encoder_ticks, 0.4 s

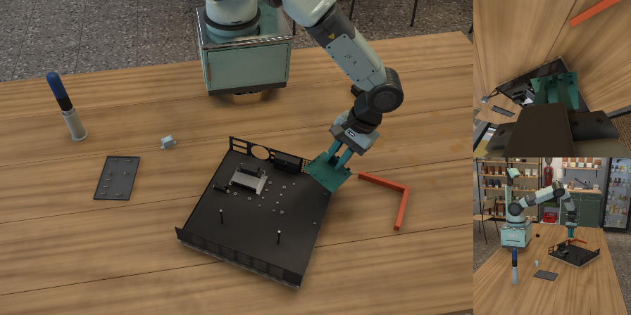R joints -3 60 40 96 -60 61 -56, 448 157 112, 1 -31 -95, 78 59 -19, 21. Camera 1050 -164 892, -64 8 -76, 15 99 -2
2016,2726,2500,3145,1367,2739,1416,21

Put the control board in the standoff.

2228,2773,2554,3205,1296,2574,1127,15
